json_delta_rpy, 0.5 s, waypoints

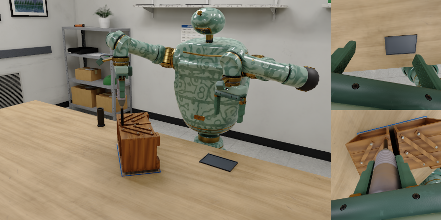R 558 -180 315, 0 0 -100, -71 -70 0, 34. L 454 250 273, -1 0 -100, -34 -94 0, 100. Base. Camera 1439 567 626, -81 -49 -32, -52 85 2

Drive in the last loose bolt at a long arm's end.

{"right": {"position": {"x": -23.8, "y": -23.4, "z": 17.3}, "grip": 0.23}, "left": {"position": {"x": 0.5, "y": -0.2, "z": -0.1}}}
